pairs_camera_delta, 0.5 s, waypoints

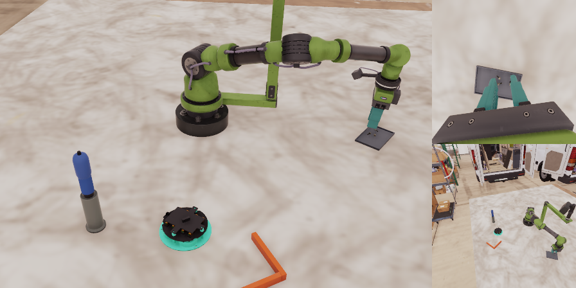R 483 -72 1354, -8 79 61, 33 -56 76, 30. Camera 787, 0 -81 -59

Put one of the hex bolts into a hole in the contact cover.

position x=+12 y=+1 z=+21 rotation rx=+0.5 ry=+21.1 rz=+16.2
